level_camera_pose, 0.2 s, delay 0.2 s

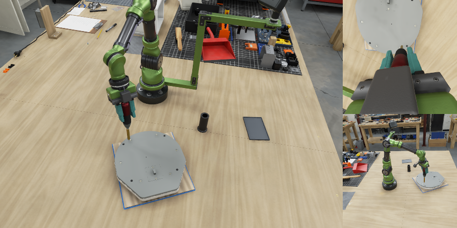R -136 678 669, 14 96 -23, -85 0 -53, 36. Camera 896, 3 70 71, 100 -5 0
R466669417514596477415500447036

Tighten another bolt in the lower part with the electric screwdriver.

R467670420514596478415501447027
